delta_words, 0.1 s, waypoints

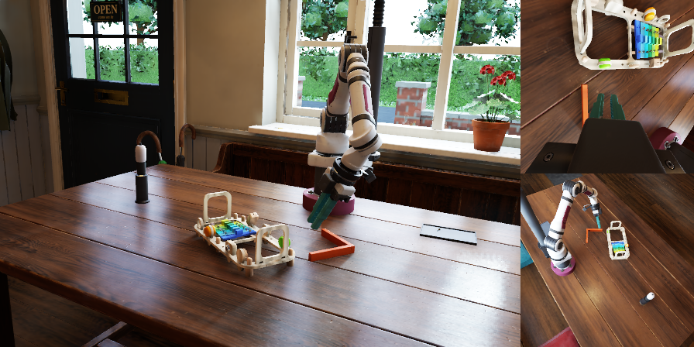R 145 382 1051, -38 89 27, -34 -41 85, 12. Camera 471, 1 24 97, 100 -3 0

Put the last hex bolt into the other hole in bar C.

R right 50 down 10 near 10 tipaway 7 ccw 16 tipright 1
